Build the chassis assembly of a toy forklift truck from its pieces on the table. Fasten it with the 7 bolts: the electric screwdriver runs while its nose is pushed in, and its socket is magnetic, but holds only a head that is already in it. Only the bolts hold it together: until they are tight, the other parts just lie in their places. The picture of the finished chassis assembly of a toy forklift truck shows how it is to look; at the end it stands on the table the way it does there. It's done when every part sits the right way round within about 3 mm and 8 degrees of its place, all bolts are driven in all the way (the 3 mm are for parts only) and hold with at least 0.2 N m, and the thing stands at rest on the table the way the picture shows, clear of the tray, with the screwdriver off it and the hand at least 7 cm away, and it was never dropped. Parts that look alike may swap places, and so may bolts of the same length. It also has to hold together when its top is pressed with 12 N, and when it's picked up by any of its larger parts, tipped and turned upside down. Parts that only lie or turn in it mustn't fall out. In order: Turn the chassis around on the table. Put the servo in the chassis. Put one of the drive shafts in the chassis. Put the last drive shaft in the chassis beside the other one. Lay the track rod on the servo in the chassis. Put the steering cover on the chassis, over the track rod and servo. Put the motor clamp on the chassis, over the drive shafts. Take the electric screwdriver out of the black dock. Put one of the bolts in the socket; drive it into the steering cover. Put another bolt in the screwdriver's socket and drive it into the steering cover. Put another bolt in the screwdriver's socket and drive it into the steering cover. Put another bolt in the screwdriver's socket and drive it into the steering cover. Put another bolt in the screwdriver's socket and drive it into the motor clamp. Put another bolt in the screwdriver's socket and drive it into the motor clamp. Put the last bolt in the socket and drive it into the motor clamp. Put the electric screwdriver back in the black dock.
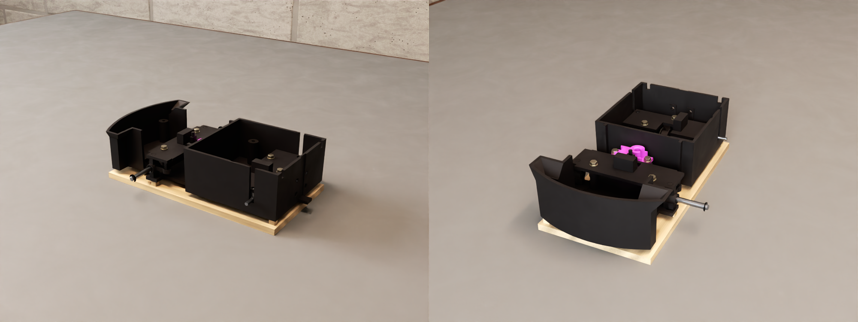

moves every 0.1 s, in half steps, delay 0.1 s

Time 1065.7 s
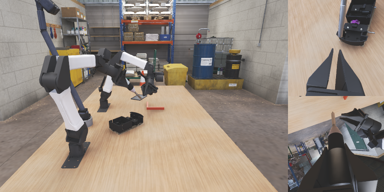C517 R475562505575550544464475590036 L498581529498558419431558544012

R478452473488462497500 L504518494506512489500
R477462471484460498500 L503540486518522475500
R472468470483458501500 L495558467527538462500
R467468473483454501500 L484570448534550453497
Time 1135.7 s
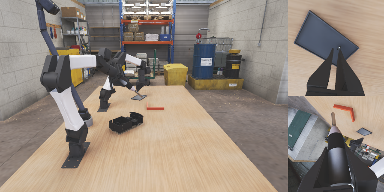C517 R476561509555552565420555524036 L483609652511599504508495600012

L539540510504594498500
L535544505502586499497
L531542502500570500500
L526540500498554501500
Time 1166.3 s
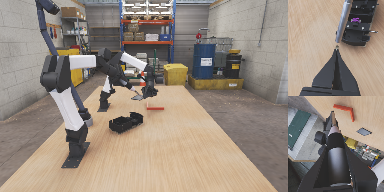C517 R475561509555552566420555523036 L497585525497561421431557546002

hold
L499492498
hold
hold
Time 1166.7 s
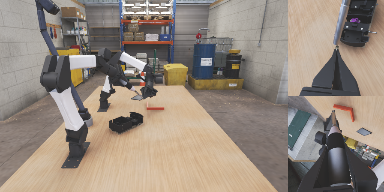C517 R475561509555552566420555523036 L497585524498561421432557546002

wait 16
R515426511525504483500 L497492497500500496500
R514430513524504485500 L498488496495502498500
R514434513522502486500 L498482494491502499500
L495480493489502500500
R514436513 L492476492487504501500
R514440512521502487500 L490474491486504502500
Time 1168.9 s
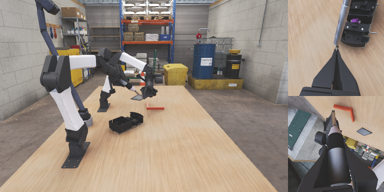C517 R476561509555552565420556524036 L497585524498560420431557545002

R515446511519504488500 L487472490486504502500
R515450511517504489500 L485472489486504504500
R518450512 L483472490486504504500
R519440518522504486500 L483474490
R519432524526502485500
R518426527531502485500 L485474489488506503500
R519422529532504484500
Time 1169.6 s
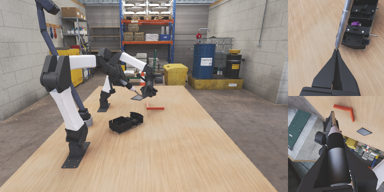C517 R476561509555552565420555524036 L497583524497558418431558544002

R522422526536510487500 L485476489
R523422523540516492500
R523422523547524498500
R523420523554530503500
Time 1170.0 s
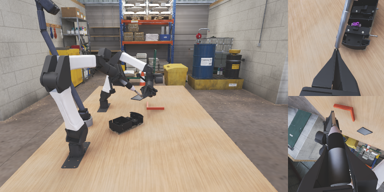C517 R476561509556551565420555525036 L497583523497557418431558544002

R523420523559534505500
R524422520560538509500
R522426517561540511500
R523430514562542513500
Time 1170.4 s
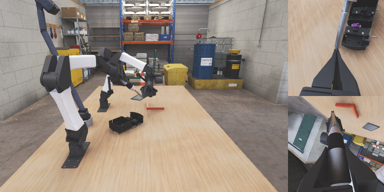C517 R476560509560548564420544541036 L496583523496557418431559543001

R525430513562544513500
R525430513562544513500
R523432512562544513500
R522436510560544514500
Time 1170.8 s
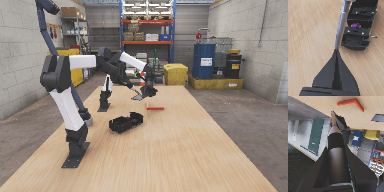C517 R477560509565546561424531557036 L496583523496556417431559543001

R520448502555544516500
R519456498551544518500
R516458497551544518500
R516458497551544518500
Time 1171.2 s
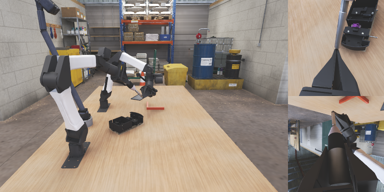C517 R477560509569545556432514572036 L496583523496556417431559543001

R516458497553544517500
R516458497553544517500
R516458497553544517500
R516458497553544517500
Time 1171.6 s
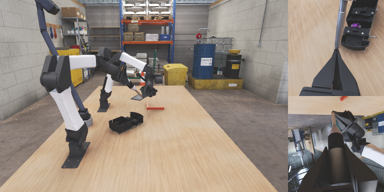C517 R477560508574544551446494584036 L496583523496556418431558543002

R514458498553544517500
R514460498549540514500
R514458498546536511500
R513458501540530507500
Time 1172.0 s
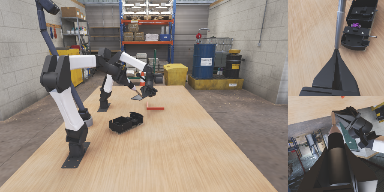C517 R478560508577544545461477589036 L496583523496557418431558543001

R513458501
hold
hold
hold
